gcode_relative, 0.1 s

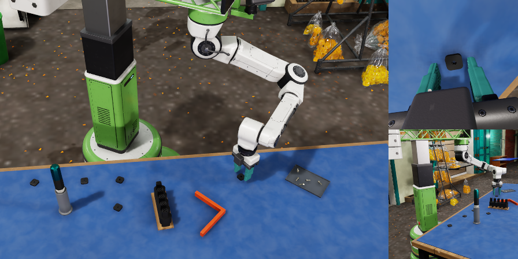R 588 -228 29, 0 0 -100, -86 51 0, 44. Base. Camera 751 -1339 1275, -23 69 -68, 93 36 5

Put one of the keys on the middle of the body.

G91 G1 X-0.8 Y-0.3 Z-4.3
